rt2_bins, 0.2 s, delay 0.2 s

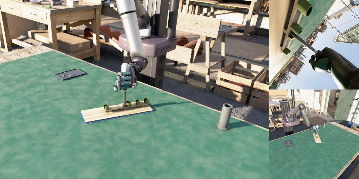R 583 260 141, 93 -37 -4, 36 93 -7, 0, tips 35 65 102, 20 38 68, 6 37 68, -9 32 64, -22 31 61. Base. Camera 1290 920 604, -71 -54 -44, -62 78 5

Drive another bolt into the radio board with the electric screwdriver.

0 134 140 126 103 141 128 255 128 128 128 128 128 128 128 128 128 128 128 128 128 128 128 128 128 128
